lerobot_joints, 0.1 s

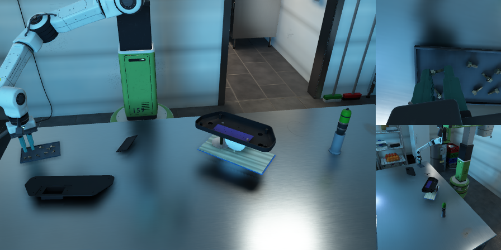R joints 98 75 -117 70 -96 61 -49, 588 -441 29, 0 0 -100, -43 90 0, 17. Torso joints 489. Base. Camera 1738 37 844, -83 11 -55, 13 99 0
{"j1.pos": 97.7, "j2.pos": 75.2, "j3.pos": -116.6, "j4.pos": 69.6, "j5.pos": -95.8, "j6.pos": 60.6, "j7.pos": -48.7, "grip.pos": 18, "t1.pos": 489.1, "forward.pos": 0.0, "left.pos": 0.0, "turn_left.pos": 0.0}

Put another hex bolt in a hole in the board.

{"j1.pos": 97.7, "j2.pos": 75.1, "j3.pos": -116.2, "j4.pos": 69.5, "j5.pos": -95.9, "j6.pos": 60.8, "j7.pos": -34.8, "grip.pos": 15, "t1.pos": 489.2, "forward.pos": 0.0, "left.pos": 0.0, "turn_left.pos": 0.0}
